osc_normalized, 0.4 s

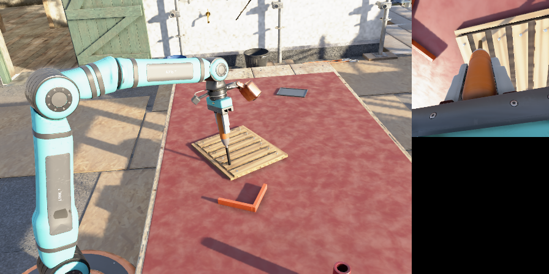R 620 363 161, 10 -17 -98, -48 86 -20, 34. Base. Camera 606 -869 832, -4 87 -49, 100 0 -8

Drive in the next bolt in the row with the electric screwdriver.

[-0.068, 0.126, 0.082, -0.130, -0.084, 0.003, 0.55, 0.000, 0.000, -0.001]
